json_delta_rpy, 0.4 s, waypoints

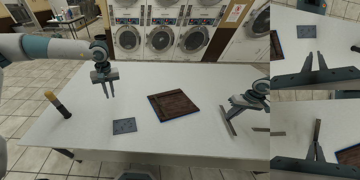R 488 -554 62, 0 0 -100, 18 98 0, 7. L 522 169 180, 0 0 -100, -34 94 0, 21. Base. Camera 136 3 605, 72 4 -70, 5 -100 0

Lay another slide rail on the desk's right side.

{"right": {"position": {"x": 113.4, "y": 135.5, "z": 24.8}, "rotation": {"roll": 0.1, "pitch": -0.1, "yaw": 20.3}, "grip": 0.00}, "left": {"position": {"x": 0.3, "y": -0.1, "z": -0.3}}, "base": {"forward": 0.0, "left": -0.1, "turn_left": 0.0}}
